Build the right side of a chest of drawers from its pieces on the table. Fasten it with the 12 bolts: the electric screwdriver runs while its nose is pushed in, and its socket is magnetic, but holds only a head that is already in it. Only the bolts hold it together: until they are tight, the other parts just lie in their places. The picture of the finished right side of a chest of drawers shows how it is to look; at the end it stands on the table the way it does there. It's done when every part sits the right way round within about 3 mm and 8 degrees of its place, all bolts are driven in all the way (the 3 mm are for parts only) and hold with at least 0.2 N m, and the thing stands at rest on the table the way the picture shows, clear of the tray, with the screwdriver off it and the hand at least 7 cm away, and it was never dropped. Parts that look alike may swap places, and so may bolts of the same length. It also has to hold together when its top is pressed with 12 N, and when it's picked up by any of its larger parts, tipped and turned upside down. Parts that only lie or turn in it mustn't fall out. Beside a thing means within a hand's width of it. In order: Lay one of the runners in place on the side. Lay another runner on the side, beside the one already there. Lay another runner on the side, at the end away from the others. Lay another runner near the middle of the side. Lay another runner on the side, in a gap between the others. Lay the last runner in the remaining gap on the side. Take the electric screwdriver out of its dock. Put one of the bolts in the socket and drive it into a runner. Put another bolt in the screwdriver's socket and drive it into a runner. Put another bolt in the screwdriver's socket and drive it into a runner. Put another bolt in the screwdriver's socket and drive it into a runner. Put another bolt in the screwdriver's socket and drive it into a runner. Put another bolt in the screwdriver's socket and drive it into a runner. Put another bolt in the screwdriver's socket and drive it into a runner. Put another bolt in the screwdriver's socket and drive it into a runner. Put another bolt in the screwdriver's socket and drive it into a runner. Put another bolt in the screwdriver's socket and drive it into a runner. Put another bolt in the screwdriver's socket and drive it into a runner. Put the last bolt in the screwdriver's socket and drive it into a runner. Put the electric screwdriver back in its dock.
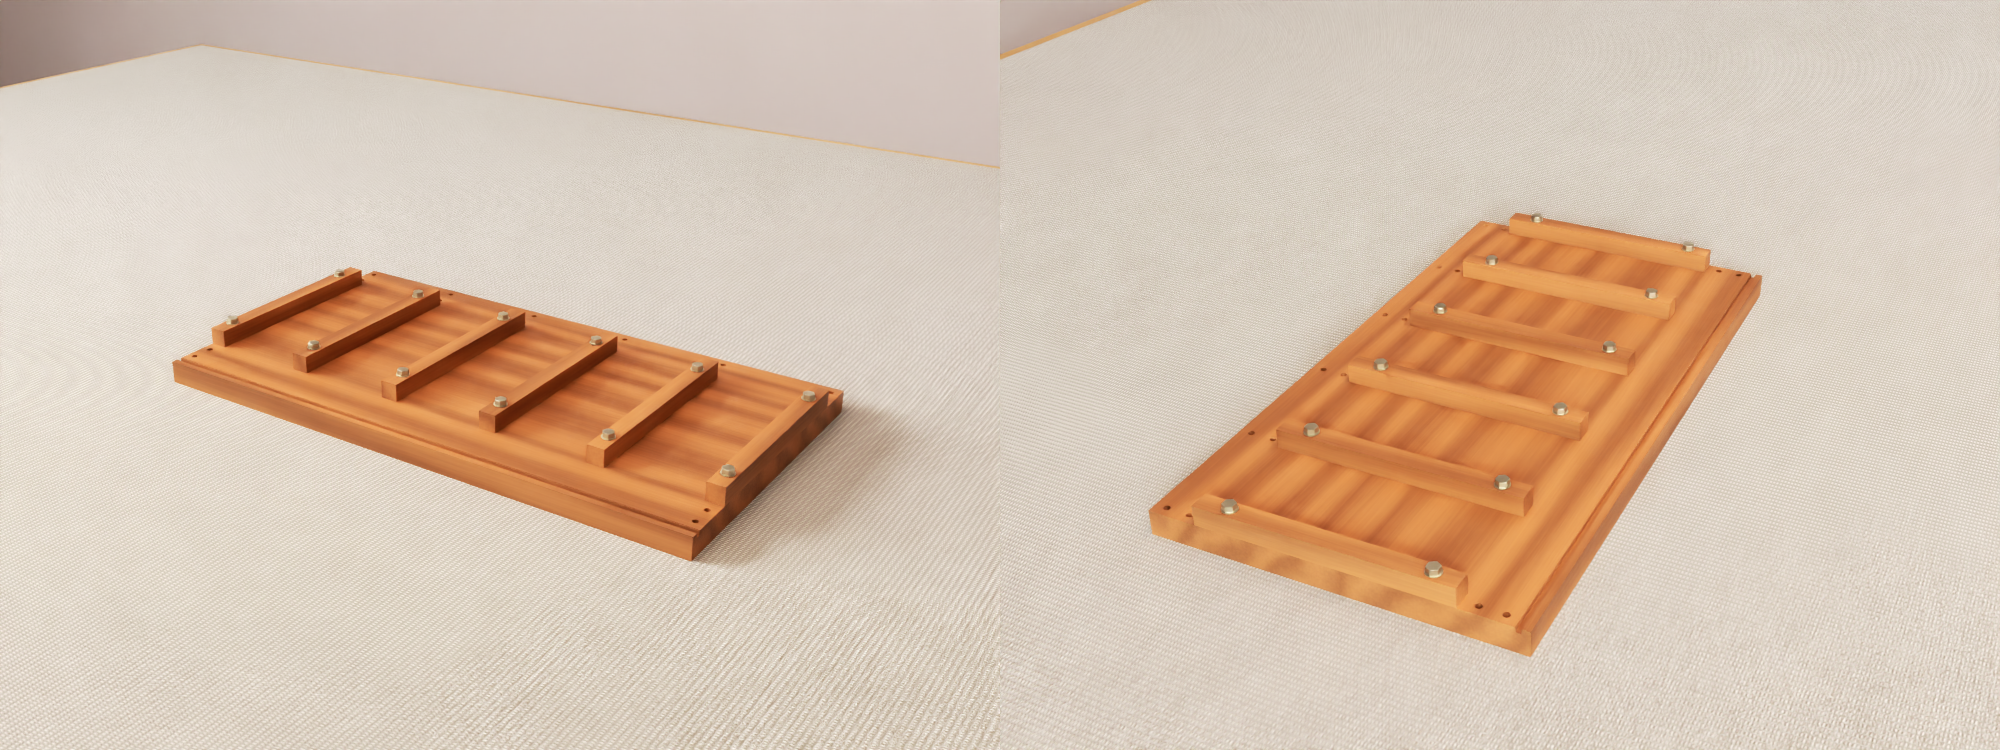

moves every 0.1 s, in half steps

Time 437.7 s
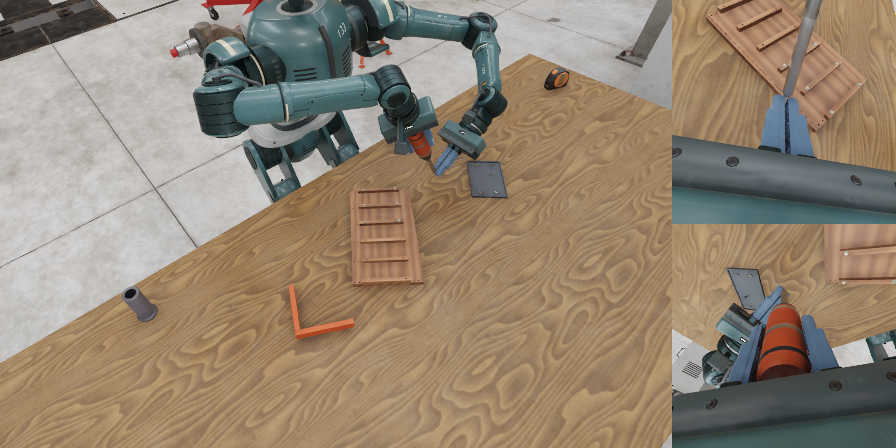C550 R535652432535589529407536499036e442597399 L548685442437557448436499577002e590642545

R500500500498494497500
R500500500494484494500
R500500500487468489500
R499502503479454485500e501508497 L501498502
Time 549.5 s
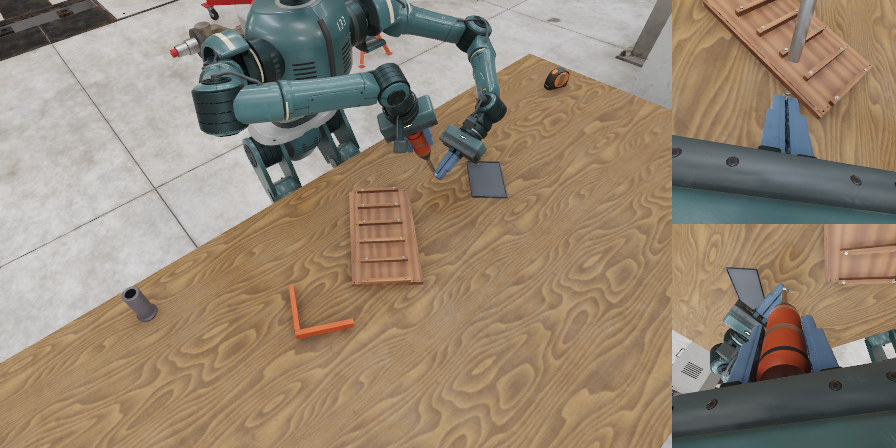C550 R535652433535589529407536499036e442596398 L550691446436556448436499577002e588646548

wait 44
L500498500
hold
R500496500e498508504 L500498500
hold
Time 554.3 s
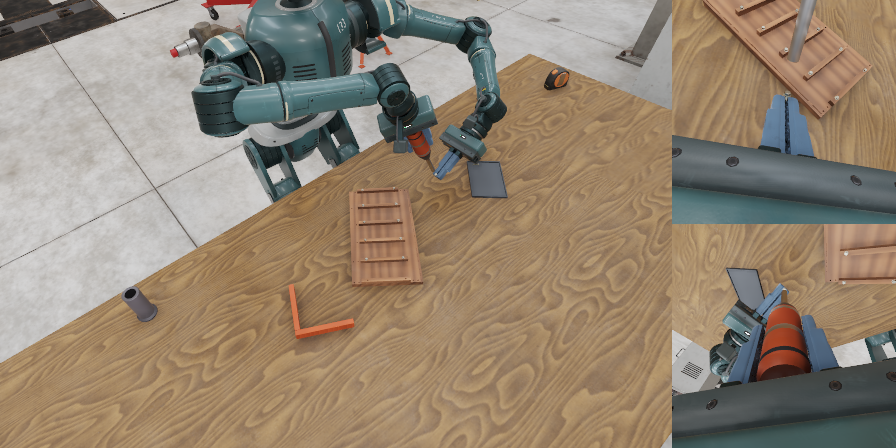C550 R535652433535589529407536499036e442596398 L550692446436557448436499577002e588646548

Re498518504 Le505514501
R498496501
R497502499e498518504 L498502501e503516501
R500496500502500499500
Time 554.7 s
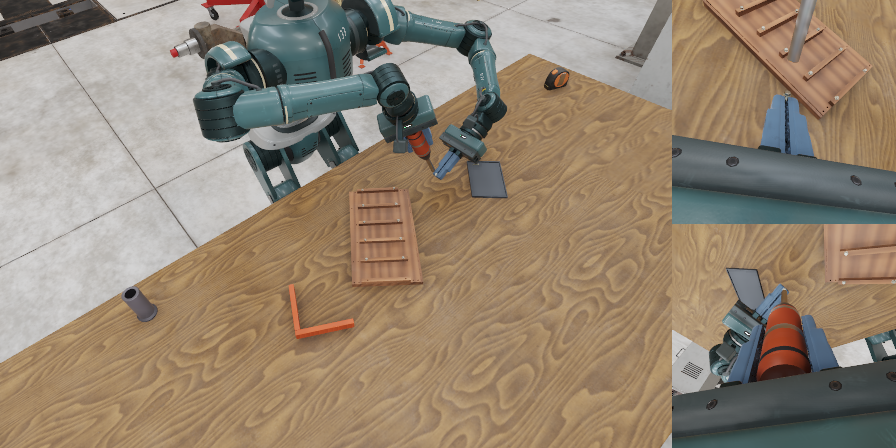C550 R535652433535589529407536499036e441599399 L550691446436556448436499577002e589649548

hold
hold
hold
hold
